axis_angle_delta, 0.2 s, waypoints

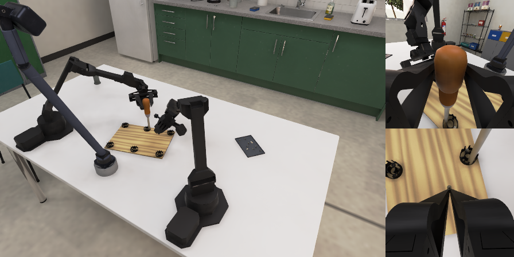R 290 -75 813, -7 53 -85, 99 16 1, 2. L 317 -1 931, -63 -77 -12, -77 64 0, 37. Camera -491 -757 1633, 68 40 -62, 52 -86 0

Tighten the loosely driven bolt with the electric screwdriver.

right position: -0.4 0.9 -1.6; rotation: -0.10 0.58 -0.81 1.3; gripper: 0.0
left position: 0.0 0.0 0.0; gripper: 3.2
